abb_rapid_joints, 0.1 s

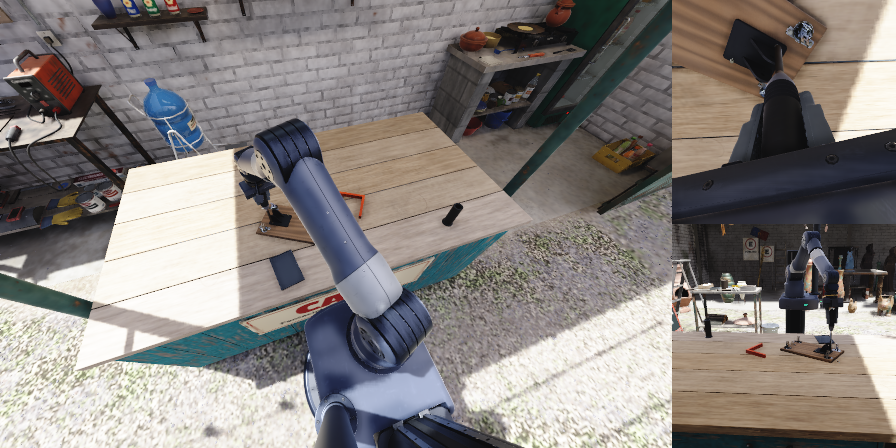R joints -21 60 59 -1 49 5, 644 225 940, 19 6 -98, -29 96 0, 32. Torso joints 590. Base. Camera 10 132 1604, 54 -18 -82, -31 -95 0
MoveAbsJ [-21.4,60.3,59.1,-1.3,48.8,5.3], vmax, fine, tool0;
g_MoveTo 32.2;
Set_torso [589.8];
Set_base [0.0,0.0,0.0];

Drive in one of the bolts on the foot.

MoveAbsJ [-21.4,60.6,58.9,-1.2,48.7,5.2], vmax, fine, tool0;
g_MoveTo 0.0;
